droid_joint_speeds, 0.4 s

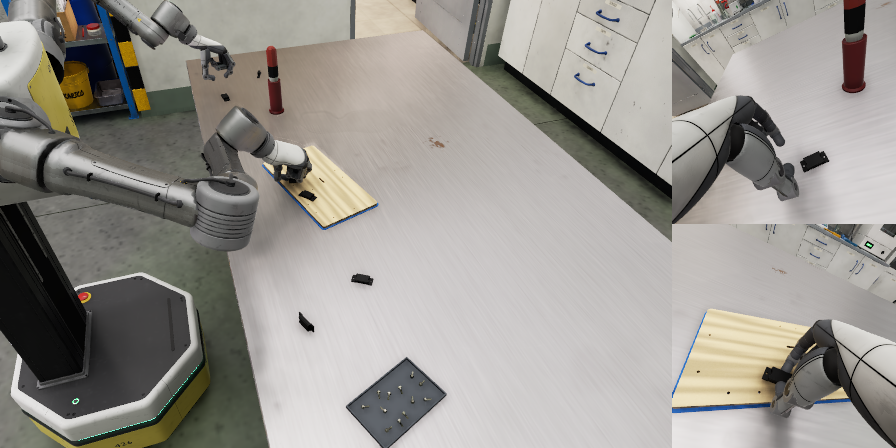R joints 68 47 -85 122 30 -78 114, 608 -59 19, 4 21 -98, 98 -18 0, 5, tips 17 36 122, 19 65 123, 7 49 67, -11 47 60. L joints 8 109 -43 125 40 -22 84, 503 496 56, 4 -21 -98, -98 -19 0, 15, tips 16 -29 122, 18 -73 123, 7 -47 80, -11 -43 72. Torso joints 593. Base. Camera 406 -1070 794, 22 70 -67, 95 -30 0

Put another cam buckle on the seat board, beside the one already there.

[-0.03, -0.02, -0.01, -0.02, -0.04, 0.00, 0.01, 1.00, 0.000, 0.000, 0.000, 0.000, 0.000, 0.000, 0.000, 0.000, 0.000, 0.000, 0.000, 0.000, 0.00, 0.00, 0.00, 0.00, 0.00, 0.00, 0.00, 0.85, 0.000, 0.000, 0.000, 0.000, 0.000, 0.000, 0.000, 0.000, 0.000, 0.000, 0.000, 0.000, 0.000, 0.000, 0.000, 0.000]
